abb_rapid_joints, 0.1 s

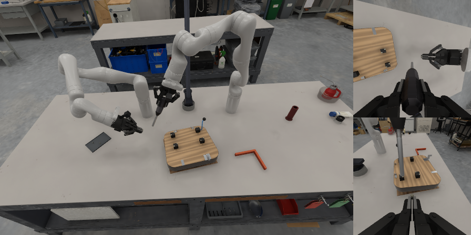R joints -76 62 -79 108 8 59 90, 407 -312 212, 0 81 -59, 100 0 0, 2. L joints 37 25 -21 67 -5 70 -53, 381 -158 382, 2 -40 -92, -1 -92 40, 30. Camera 1043 -77 929, -71 -2 -71, 2 100 -5
T_ROB_R: MoveAbsJ [-76.2,62.4,-78.9,108.3,8.3,59.4,90.2], vmax, fine, tool0;
T_ROB_R: g_MoveTo 1.9;
T_ROB_L: MoveAbsJ [36.6,25.2,-20.8,67.0,-4.7,69.6,-53.1], vmax, fine, tool0;
T_ROB_L: g_MoveTo 30.5;

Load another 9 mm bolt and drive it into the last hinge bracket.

T_ROB_R: MoveAbsJ [-76.2,62.5,-78.9,108.2,8.3,59.4,90.2], vmax, fine, tool0;
T_ROB_R: g_MoveTo 0.0;
T_ROB_L: MoveAbsJ [33.0,25.7,-22.5,67.7,-9.1,64.2,-49.2], vmax, fine, tool0;
T_ROB_L: g_MoveTo 19.6;
